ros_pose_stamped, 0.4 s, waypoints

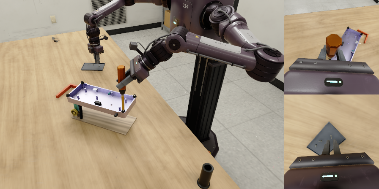R 483 -431 48, 0 0 -100, -38 92 0, 10. L 538 224 290, 72 -25 -64, -33 -94 0, 29. Base. Camera 757 924 782, -33 -73 -60, -91 41 0
right_pose: {position: {x: 0.4833, y: -0.4315, z: 0.0483}, orientation: {x: 0.196, y: -0.981, z: 0.000, w: 0.001}}
right_gripper: {position: 0.0101}
left_pose: {position: {x: 0.5385, y: 0.2241, z: 0.2904}, orientation: {x: 0.893, y: -0.153, z: 0.416, w: 0.070}}
left_gripper: {position: 0.0290}
base: {forward: 0.0000, left: 0.0000, turn_left: 0.000}

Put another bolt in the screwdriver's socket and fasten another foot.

left_pose: {position: {x: 0.5382, y: 0.2236, z: 0.2886}, orientation: {x: 0.893, y: -0.153, z: 0.416, w: 0.070}}
left_gripper: {position: 0.0199}
